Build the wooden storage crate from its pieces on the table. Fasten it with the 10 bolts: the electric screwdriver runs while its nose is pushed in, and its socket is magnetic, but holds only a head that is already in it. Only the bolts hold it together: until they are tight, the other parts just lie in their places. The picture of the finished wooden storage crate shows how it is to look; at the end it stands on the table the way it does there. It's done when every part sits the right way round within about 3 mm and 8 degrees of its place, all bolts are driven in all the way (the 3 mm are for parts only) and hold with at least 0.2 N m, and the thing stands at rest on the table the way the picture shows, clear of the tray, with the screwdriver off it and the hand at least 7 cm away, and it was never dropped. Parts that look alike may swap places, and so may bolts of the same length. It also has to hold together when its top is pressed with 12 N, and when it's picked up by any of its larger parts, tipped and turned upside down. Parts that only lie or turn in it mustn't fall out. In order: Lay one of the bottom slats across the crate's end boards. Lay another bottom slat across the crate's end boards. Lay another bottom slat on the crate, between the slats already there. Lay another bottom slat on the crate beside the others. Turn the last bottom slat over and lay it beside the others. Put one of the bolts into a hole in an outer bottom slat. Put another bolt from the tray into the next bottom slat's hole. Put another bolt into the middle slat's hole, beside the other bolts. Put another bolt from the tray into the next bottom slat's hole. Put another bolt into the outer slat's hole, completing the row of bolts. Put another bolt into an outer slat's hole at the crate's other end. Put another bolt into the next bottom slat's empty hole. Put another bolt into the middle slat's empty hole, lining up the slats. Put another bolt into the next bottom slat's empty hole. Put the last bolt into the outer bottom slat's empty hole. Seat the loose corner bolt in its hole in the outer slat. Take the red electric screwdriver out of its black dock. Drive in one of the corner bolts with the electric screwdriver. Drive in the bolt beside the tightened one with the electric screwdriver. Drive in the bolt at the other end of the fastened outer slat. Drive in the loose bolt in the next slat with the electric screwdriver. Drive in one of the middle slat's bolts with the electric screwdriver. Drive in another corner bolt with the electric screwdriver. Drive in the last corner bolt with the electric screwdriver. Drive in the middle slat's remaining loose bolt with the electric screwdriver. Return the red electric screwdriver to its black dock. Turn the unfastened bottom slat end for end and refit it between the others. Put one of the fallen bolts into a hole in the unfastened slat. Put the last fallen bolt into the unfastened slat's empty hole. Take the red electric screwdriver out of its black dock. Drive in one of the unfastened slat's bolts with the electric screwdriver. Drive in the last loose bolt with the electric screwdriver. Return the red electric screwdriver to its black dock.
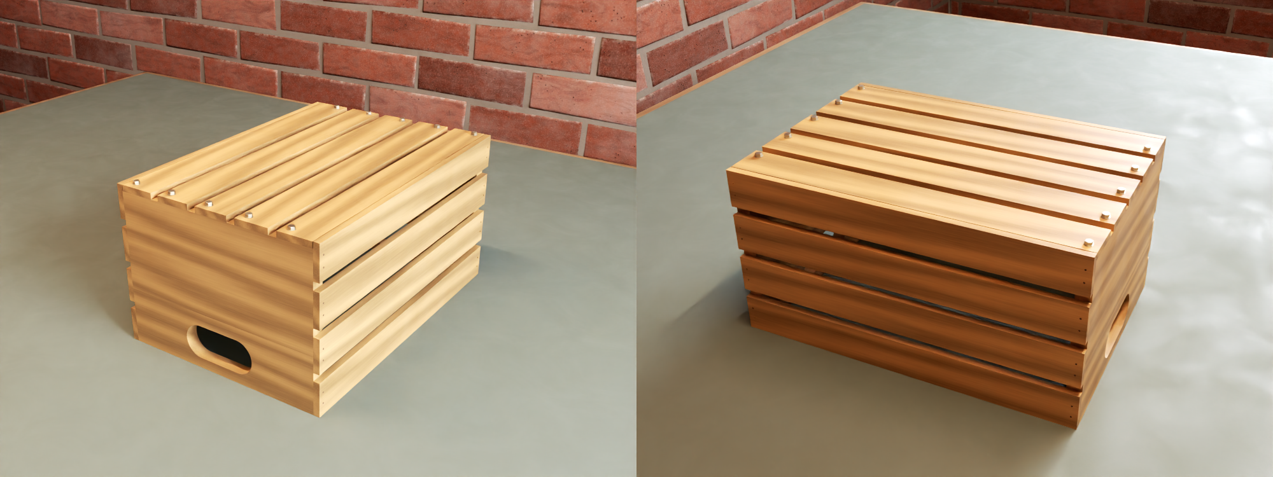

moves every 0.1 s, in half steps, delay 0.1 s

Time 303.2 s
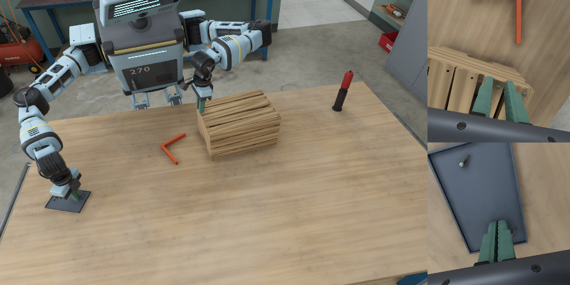C546 R355732400500600500518500598002e317662465 L478692481488599494463501593016e545635533

hold
L500504500
hold
hold
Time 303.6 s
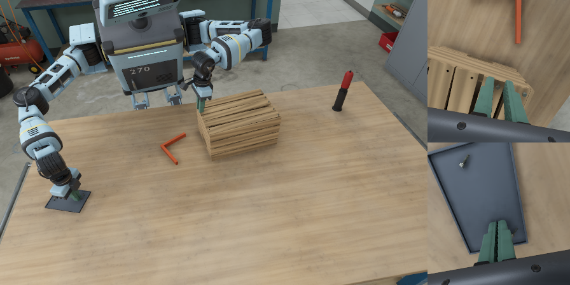C546 R355732400500600500518500598002e317661465 L478692481487599494463501593016e544634533

hold
hold
hold
hold
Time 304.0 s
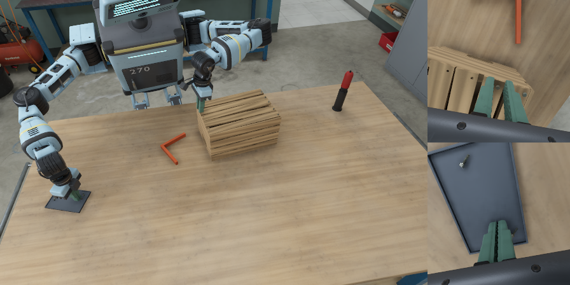C546 R355732400500600500518500598002e317661465 L478692481487599494463501593016e544634533

hold
hold
hold
hold
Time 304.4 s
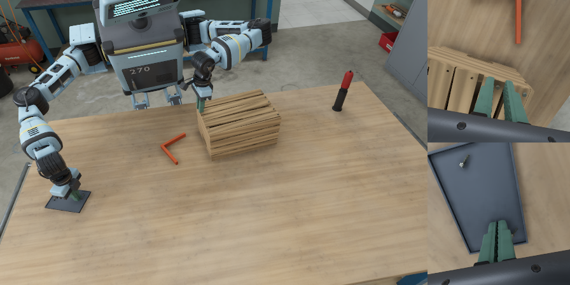C546 R355732400500600500518500598002e317661465 L478692481488599494463501593016e544634533

hold
hold
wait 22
R500496500 L502496500
R500476502500498500500 L506478503500496500500
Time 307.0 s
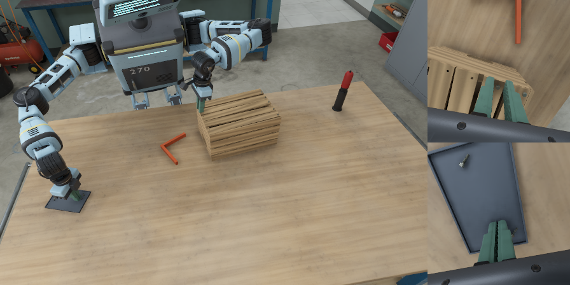C546 R355732400500600500518500598002e317661465 L478692481488599494463501593016e544634533

R501452510500496500500 L513462507500486500500
R502432534500488500500 L530458513502470498500
R504422554500480500500 L544460517506456497500
R507416564500478500500 L549462520506450497500
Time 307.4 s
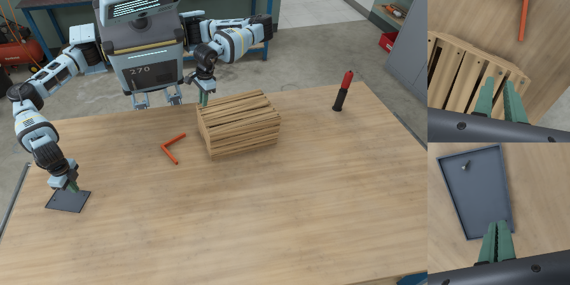C546 R355720405500600499512501599002e313657467 L483684482489599493448500585016e546631537

R510418569502476500500e459464527 L551464520506448497500
R508420572502474500500 L553464520506448497500
R508420570502474500500 L553462520505448495500
R508420570502474502500 L553462520505450495500
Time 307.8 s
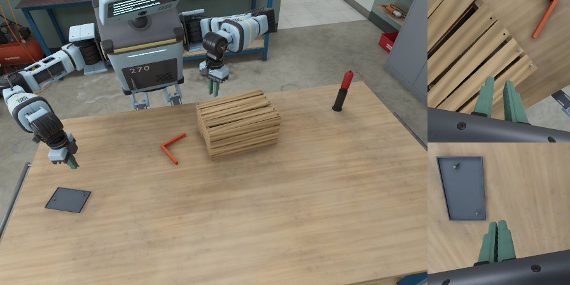C546 R357702420500600499493501600002e303650473 L495676487494600494419498558016e550628546

R510418569502474502500 L553460520506450497500
R510418569502476500500 L553460522506450497500
R510418567502476500500 L551460520505450495500
R508422566502474500500e489470513 L549462520505450495500
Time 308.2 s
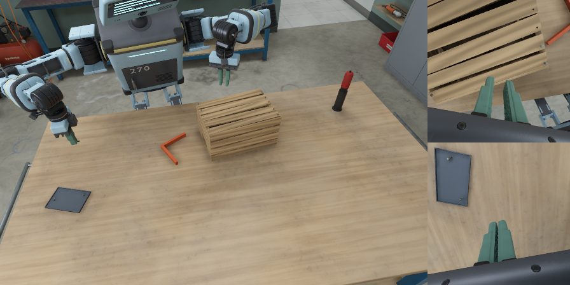C546 R359684435500600499474501597002e298645478 L506667492498600496403499523016e552627554

R507430562502476500500 L546464519506452497500
R506446548502484500500 L536474514504464498500
R504466532502490502500 L523484509504476498500
R502482514502494500500 L511490505
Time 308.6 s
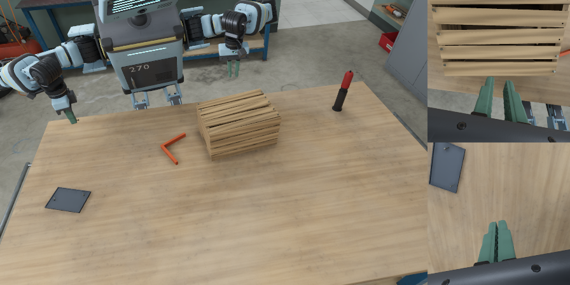C546 R361671446500600499461501592002e296639481 L515661495500600499400500493016e553625560

L502498502500498500500
R500500500 L500500500
hold
hold
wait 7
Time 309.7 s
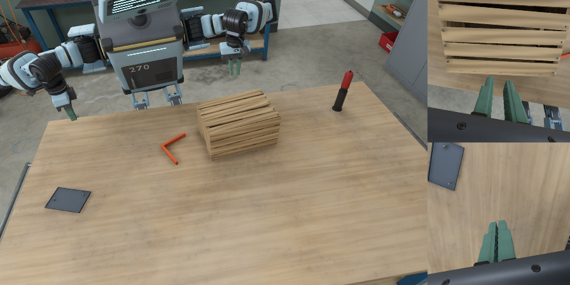C546 R361669447500600500458500591002e296639481 L516659496501600500401501488016e553625560

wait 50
L506506497500508500500
L514514496500520500500
L521524493500532500500
L529530491500544500500
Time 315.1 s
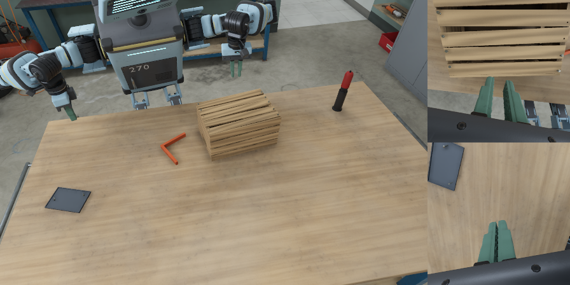C546 R361669447500600500458500591002e296639481 L518661495501600500400501499016e554626561

L533532492500548500500
L533532492500550500484
L531532490500550500500
L533530490500550500500e503510508
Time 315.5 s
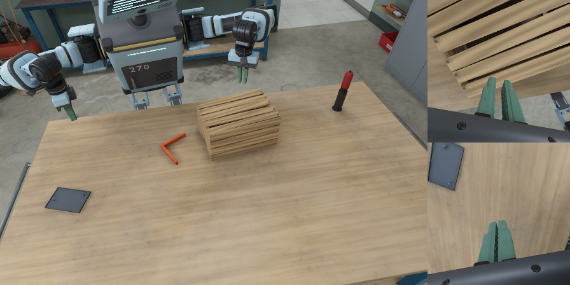C546 R361669447500600500458500591002e296639481 L525669493500600500406500535003e555630562

L533530492500550498500
L531530492498550498500
L531532490500550500500
L533534490500550500500
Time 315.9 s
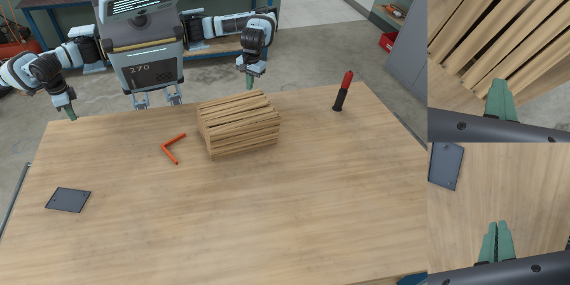C546 R361669447500600500458500591002e296639480 L532675492501600499427501568000e556633564

L533532490500550500500
L531530490500548500500
L529530491500544500500e502506502
L523528493500538500500
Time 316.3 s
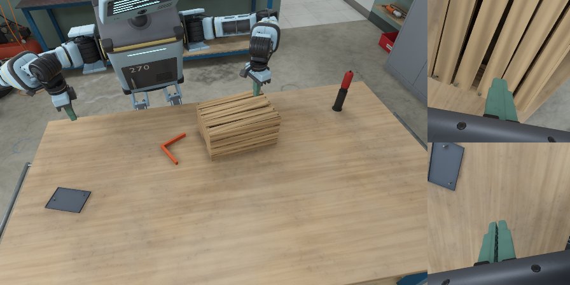C546 R361669447500600500458500591002e296639480 L538682490500600500453500588000e556637564

L516526496498524498500
L506528499500512500500
L502516500500504500500
hold
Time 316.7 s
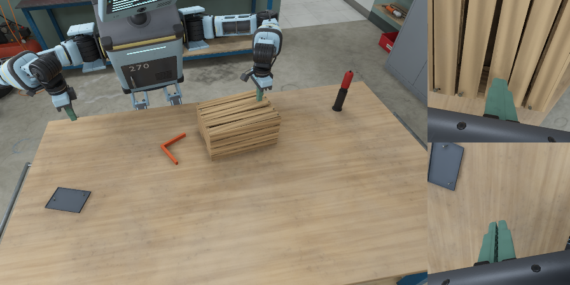C546 R361669447500600500458500591002e296638481 L542688489500600500472500596000e557638564

hold
hold
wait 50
L498510500
L498524500
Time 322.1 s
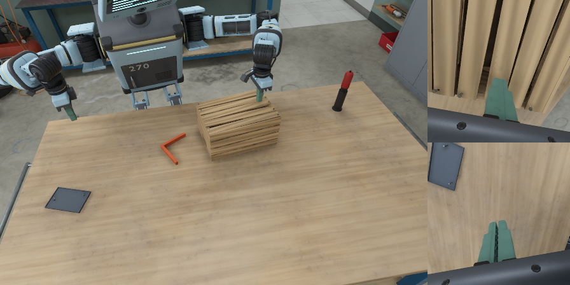C546 R361669447500600500458500591002e296638481 L542689489500600499471501596000e557638564

L498524500
L500514500
hold
hold
